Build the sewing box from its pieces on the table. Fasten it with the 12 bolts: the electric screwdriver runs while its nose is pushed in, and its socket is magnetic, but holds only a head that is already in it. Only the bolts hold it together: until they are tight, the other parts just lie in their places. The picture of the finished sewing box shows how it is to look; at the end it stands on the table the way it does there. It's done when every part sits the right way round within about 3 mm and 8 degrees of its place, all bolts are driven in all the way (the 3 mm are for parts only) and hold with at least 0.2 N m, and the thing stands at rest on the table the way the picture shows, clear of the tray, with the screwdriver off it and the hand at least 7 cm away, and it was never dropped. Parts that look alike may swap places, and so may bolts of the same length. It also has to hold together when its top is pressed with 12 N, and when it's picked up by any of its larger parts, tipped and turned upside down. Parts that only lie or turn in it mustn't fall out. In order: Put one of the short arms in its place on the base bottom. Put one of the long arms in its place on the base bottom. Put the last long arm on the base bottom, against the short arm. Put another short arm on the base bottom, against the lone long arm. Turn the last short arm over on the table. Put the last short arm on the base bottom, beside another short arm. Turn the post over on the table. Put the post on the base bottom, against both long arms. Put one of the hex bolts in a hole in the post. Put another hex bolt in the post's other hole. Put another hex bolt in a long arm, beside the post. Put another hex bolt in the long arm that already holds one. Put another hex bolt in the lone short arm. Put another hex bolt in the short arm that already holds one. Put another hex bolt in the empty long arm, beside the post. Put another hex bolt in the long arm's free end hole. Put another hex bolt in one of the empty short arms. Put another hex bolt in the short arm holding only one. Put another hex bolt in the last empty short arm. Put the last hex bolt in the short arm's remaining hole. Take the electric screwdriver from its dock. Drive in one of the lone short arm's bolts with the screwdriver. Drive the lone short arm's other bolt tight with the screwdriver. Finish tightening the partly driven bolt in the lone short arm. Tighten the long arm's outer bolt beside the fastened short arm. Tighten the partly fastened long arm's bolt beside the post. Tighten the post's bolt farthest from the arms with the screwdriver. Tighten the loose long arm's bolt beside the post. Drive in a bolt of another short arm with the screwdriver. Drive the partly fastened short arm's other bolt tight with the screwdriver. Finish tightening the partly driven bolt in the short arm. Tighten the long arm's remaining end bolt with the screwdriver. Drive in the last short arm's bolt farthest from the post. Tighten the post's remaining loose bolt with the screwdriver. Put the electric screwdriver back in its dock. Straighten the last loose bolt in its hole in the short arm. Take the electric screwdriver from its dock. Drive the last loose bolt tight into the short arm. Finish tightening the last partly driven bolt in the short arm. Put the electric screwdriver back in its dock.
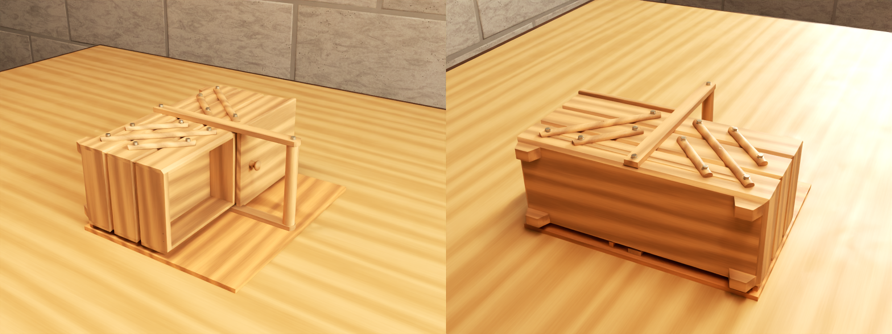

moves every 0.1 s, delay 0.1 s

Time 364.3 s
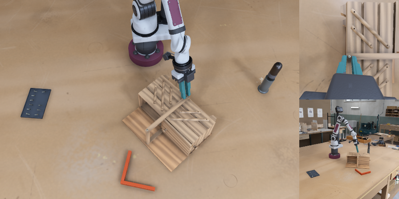C560 R537738390515596477420498440012

hold
hold
hold
hold
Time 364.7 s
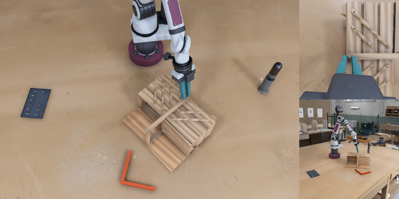C560 R537738390515596477420498440012

hold
hold
hold
hold
